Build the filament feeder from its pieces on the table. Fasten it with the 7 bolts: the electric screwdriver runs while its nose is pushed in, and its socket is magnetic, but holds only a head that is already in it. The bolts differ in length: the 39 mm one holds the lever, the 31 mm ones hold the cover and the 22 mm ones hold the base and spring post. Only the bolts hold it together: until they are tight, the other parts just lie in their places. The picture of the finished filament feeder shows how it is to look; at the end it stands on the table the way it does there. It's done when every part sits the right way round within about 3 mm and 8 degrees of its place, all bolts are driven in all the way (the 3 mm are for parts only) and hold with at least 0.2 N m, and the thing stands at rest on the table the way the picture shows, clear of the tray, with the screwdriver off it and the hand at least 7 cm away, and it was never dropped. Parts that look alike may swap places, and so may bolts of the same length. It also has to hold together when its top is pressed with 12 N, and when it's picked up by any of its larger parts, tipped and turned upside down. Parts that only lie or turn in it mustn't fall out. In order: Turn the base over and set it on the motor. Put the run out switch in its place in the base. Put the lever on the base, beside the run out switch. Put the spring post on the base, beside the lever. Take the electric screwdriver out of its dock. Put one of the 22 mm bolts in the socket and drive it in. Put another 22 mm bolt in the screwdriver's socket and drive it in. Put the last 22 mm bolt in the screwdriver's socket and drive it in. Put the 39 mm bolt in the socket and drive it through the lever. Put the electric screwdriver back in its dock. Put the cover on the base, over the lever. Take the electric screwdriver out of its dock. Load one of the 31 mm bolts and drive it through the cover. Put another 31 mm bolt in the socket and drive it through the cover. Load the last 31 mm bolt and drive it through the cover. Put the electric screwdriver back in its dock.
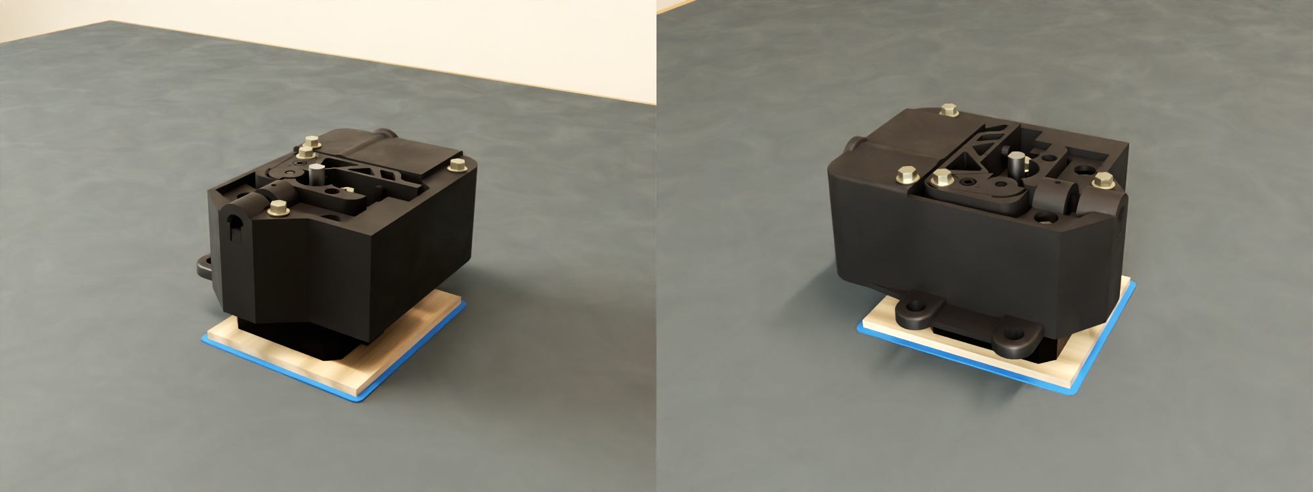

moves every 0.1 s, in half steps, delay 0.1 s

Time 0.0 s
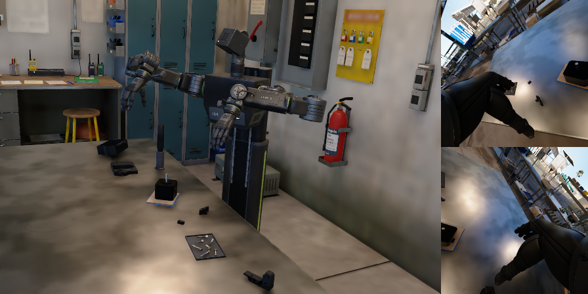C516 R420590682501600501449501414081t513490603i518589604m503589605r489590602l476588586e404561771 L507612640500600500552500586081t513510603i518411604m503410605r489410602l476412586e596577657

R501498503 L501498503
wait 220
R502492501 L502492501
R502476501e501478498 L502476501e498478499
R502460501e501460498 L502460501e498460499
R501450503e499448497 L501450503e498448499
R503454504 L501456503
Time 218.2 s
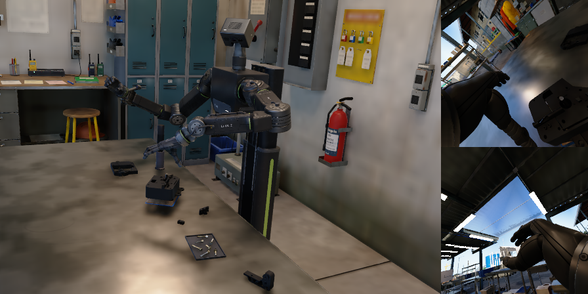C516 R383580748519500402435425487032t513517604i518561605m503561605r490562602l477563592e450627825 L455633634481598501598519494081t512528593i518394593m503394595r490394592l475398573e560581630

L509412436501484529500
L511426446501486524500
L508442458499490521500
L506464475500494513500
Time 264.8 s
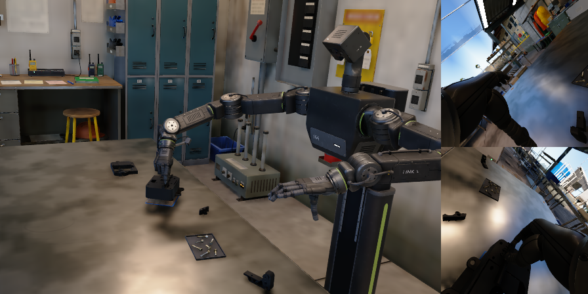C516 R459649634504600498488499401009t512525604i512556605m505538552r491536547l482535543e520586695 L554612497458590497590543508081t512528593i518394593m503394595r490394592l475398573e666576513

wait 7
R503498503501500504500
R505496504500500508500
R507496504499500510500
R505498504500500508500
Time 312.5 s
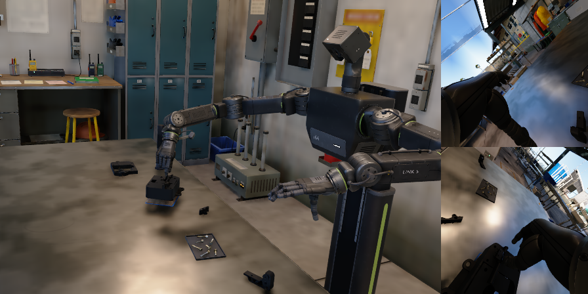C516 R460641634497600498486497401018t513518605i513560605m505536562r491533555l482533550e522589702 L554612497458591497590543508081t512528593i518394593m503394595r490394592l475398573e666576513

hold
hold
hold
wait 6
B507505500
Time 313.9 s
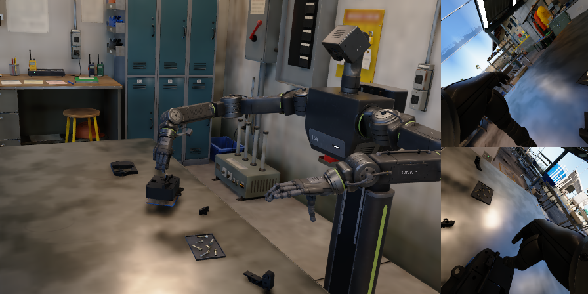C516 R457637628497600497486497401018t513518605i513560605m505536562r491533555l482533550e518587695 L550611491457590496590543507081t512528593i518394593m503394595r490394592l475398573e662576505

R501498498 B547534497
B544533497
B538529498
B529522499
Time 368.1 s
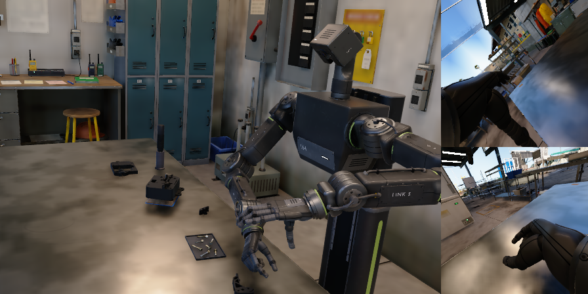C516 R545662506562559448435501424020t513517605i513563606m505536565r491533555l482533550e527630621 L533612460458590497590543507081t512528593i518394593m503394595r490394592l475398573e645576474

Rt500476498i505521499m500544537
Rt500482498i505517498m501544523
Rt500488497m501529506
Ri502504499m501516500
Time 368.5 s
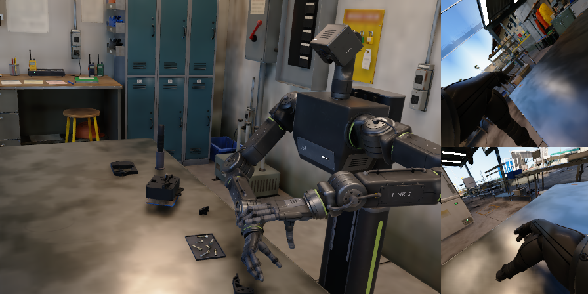C516 R545662506562559448435501424078t513492604i519587605m505579606r491533555l482533550e527630621 L533612460458590497590543507081t512528593i518394593m503394595r490394592l475398573e645576474

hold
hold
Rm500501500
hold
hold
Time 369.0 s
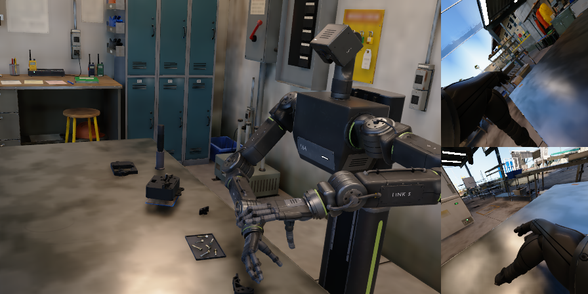C516 R545662506562559448435501424081t513489603i520589604m506590605r491533555l482533550e527630621 L533612460458590497590543507081t512528593i518394593m503394595r490394592l475398573e645576474

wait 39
R501492502502502499500t500509502i500497501m500497500
R502468501508504500500t500515502i500491501m500491500
R504438499515508500500t500516501i500488501m500488500
R507404498523514500500t500512500i500489500m500488500e485476473
R507384496531518500500t500511500i500490500m500488500
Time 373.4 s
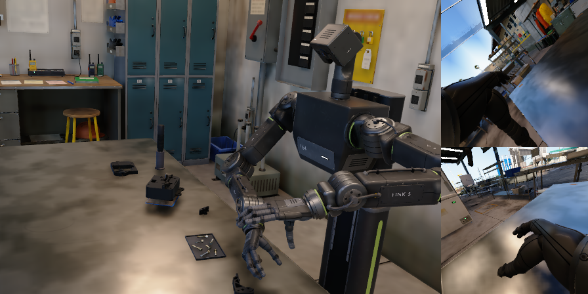C516 R546658506561561449434504425066t513502605i520580606m506581605r491533555l482533550e526629621 L533612460458590497590543506081t512528593i518394593m503394595r490394592l475398573e645576474

R503374497535522502500t500508500i500489500m500488500
R497380497538526505500t500509500i500489500m500488500e474432430
R488406499536530506500t500504500i500501500m499500500e470416431
R480438498535534510500t500508499i500500499m500499499r500500499l500500499e466406436
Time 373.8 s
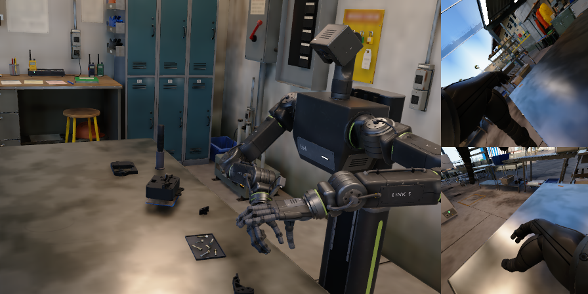C516 R546639505555570455426517435040t513514605i520567606m506566605r491533555l482533550e523622613 L533612460458590497590543507081t512528593i518394593m503394595r490394592l475398573e645576474

R471478498529536514500t501511498i500498499m500497499r500500497l501500498e471410448
R463512500524538519500e477420458
R453546503519540522500i500496500l501501498e488442468
R444570507514540525500i500497500m500497500r500500498l501500498
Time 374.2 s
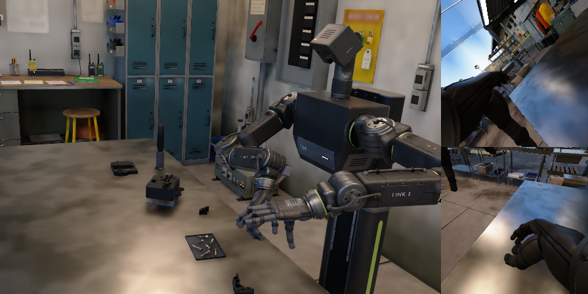C516 R541634505541581459413521455027t513524603i520565605m505563605r491534553l482533548e518607604 L533612460458590497590543506081t512528593i518394593m503394595r490394592l475398573e645576474

R441588510511540526500t499491502m500499501r500501503l500500502
R443598511511540526500t499491502r500500504l500500501
R447602510509536526500l500500502
R456600508509530521500l500500501
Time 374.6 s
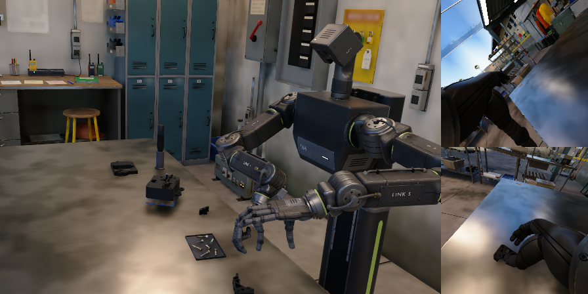C516 R532645506522588458404512475027t513522604i520562605m505561605r491534553l483533548e519606601 L533612460458590497590543506081t512528593i518394593m503394595r490394592l475398573e645576474

R471588506504520514500e534528483
R486570504l500500501
R497542503
hold
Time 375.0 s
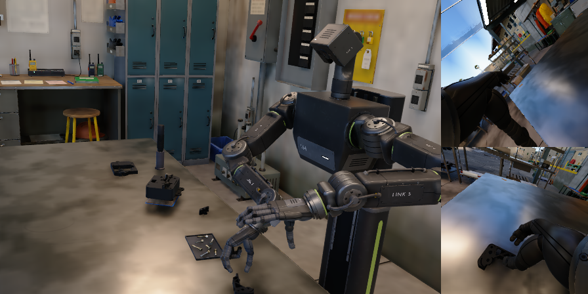C516 R524662506505591460400502492032t512517605i520562605m505562605r491534556l482533549e525611598 L533612460458590497590543507081t512528593i518394593m503394595r490394592l475398573e645576474

R501506502499500502500
hold
hold
hold
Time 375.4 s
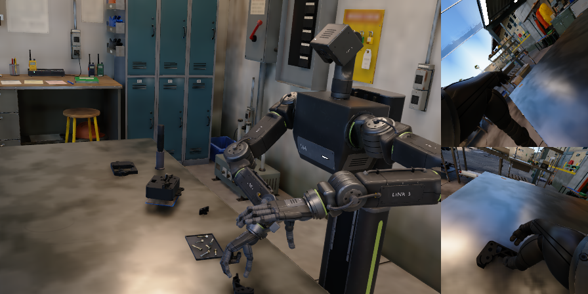C516 R524666506504591460400501492032t512517605i520562605m505562605r491534556l482533550e526613598 L533612460458590497590543507081t512528593i518394593m503394595r490394592l475398573e645576474

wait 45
R499502502
R499506502
R499510502
R499512502
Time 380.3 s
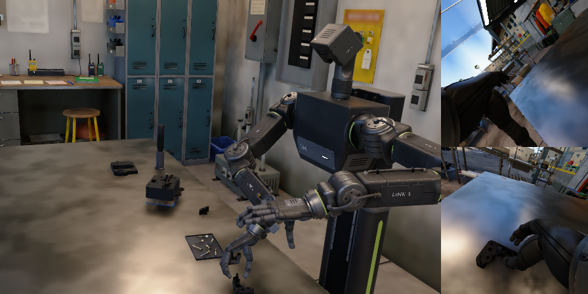C516 R524667506504591460400501493032t512517605i520562605m505562605r491534556l482533550e526613598 L533612460458590497590543506081t512528593i518394593m503394595r490394592l475398573e645576474

R498514501
R498514501
R499514502
R501514502
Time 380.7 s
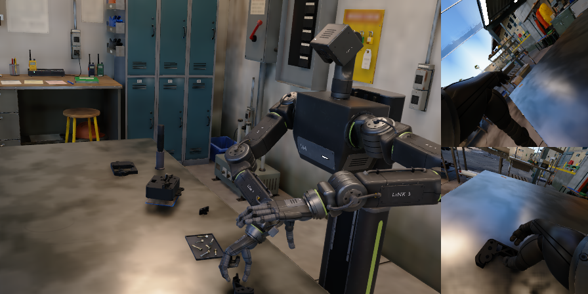C516 R523669506504591460400501493032t512517605i520562605m505562605r491534556l482533550e527614598 L533612460458590497590543507081t512528593i518394593m503394595r490394592l475398573e645576474

R502514501
R502510501
hold
hold
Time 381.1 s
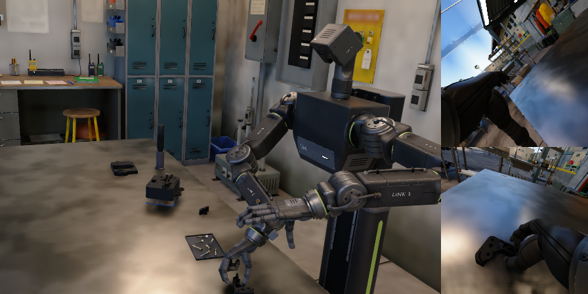C516 R524671506504591460400501492032t512517605i520562605m505562605r491534556l482533550e528615597 L533612460458590497590543506081t512528593i518394593m503394595r490394592l475398573e645576474

Rt500502500m500498500
Rt500506500i500497501m500495500
Rm500495500
Rt500505500i500496500m500494500
Rt500505500i500494500m500494500
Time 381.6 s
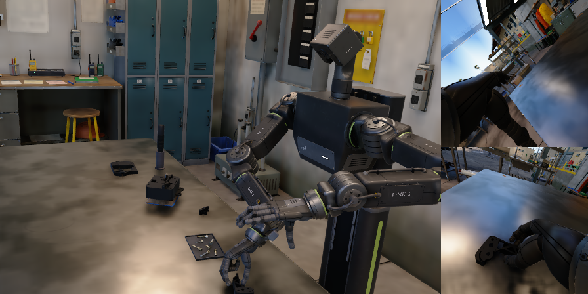C516 R524672506504591460400501492025t513522605i520560606m505558605r491534556l482533550e528615597 L533612460458590497590543506081t512528593i518394593m503394595r490394592l475398573e645576474

Rt500504500i500494500m500494500
Rt500505500i500495500m500494500
Rt500501500i500494500m500499500
Ri500494500m500500499
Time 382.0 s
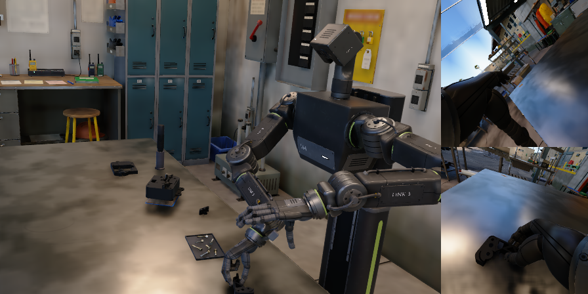C516 R524672506504591460400501493015t513525605i520554606m505552606r491534556l482533550e528615597 L533612460458590497590543506081t512528593i518394593m503394595r490394592l475398573e645576474

R499500502t500500499
Rt500508498i499498499m500495498r500500499
Rt501514496i499496498m500493498r500500498l500500498
Rt502518494i499495497m499492497r500500497
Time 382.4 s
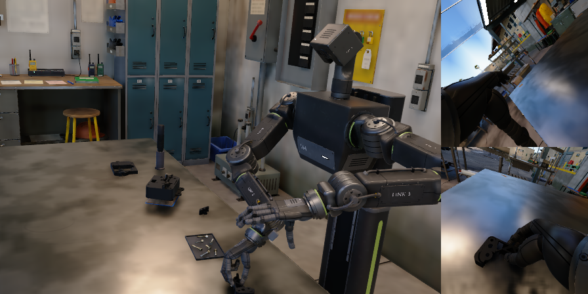C516 R523672506504591460400501493014t513524605i520550606m505551605r491534556l482533550e528615597 L533612460458590497590543506081t512528593i518394593m503394595r490394592l475398573e645576474

Rt502517495
Ri499494498r500500498l501500498
Rt501515496m500492497r500500498
Ri499493498r500500498l501500498
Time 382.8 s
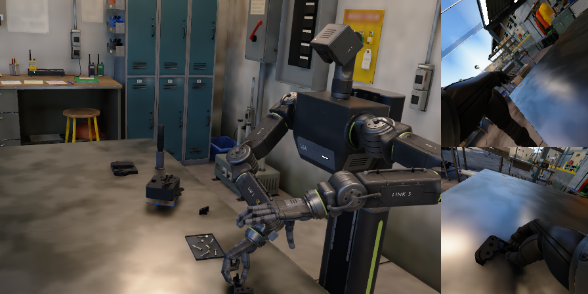C516 R523672506504591460400501492012t513527605i520551605m505551605r491534553l482533548e528615597 L533612460458590497590543507081t512528593i518394593m503394595r490394592l475398573e645576474

Rt501515495r500500498l500500498
Rr500500498
Rr500500498l500500498
Rr500501498l500501498
Rr500501498
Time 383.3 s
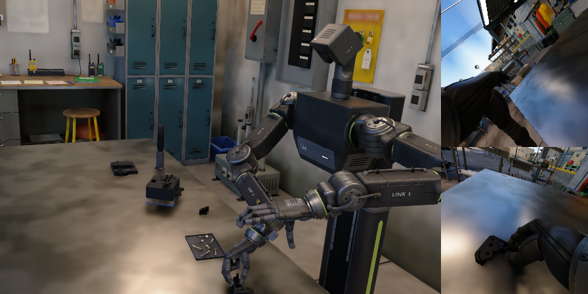C516 R523672506504591460400501493012t513526605i520551605m506551605r492534550l482533545e528615597 L533612460458590497590543506081t512528593i518394593m503394595r490394592l475398573e645576474

hold
Rr500501499l500501499
hold
Rr500501499
Rr500501499
R501498502
R501482502
R503460503
R503444503
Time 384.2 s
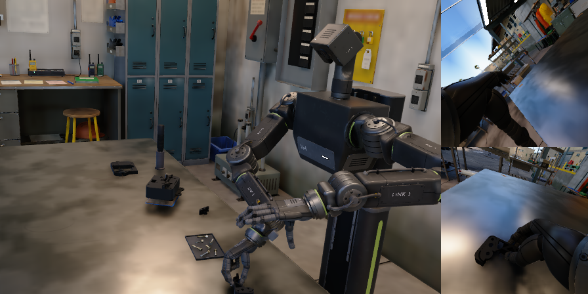C516 R523671506504591460400501493012t513526605i520551605m506551605r492536547l482535543e528615597 L533612460458590497590543507081t512528593i518394593m503394595r490394592l475398573e645576474

R501438502
R499450502
hold
Rm499491496
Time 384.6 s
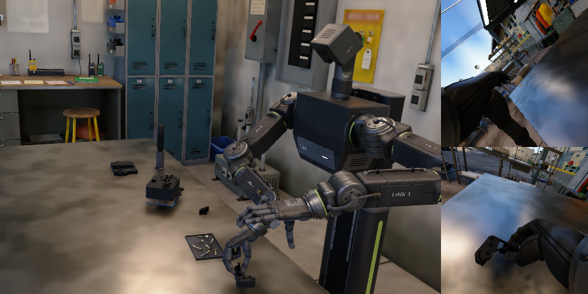C516 R524662506504591460400501492012t513526605i520551605m506551605r492536547l482535543e525612598 L533612460457590497590543506081t512528593i518394593m503394595r490394592l475398573e645576474

R501496502
hold
hold
hold
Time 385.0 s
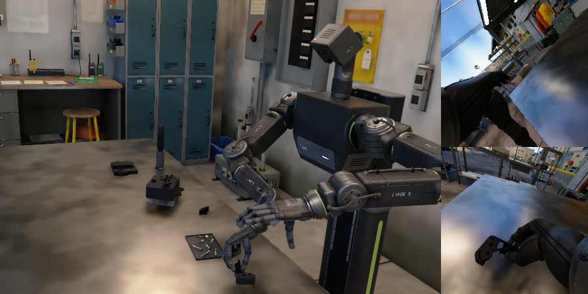C516 R524661506504591460400501492012t513526605i520551605m505550605r492536547l482535543e525612598 L533612460458590497590543506081t512528593i518394593m503394595r490394592l475398573e645576474

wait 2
Rt500515495
B500496500
Ri499494498 B500485500
B500470501
B500456501
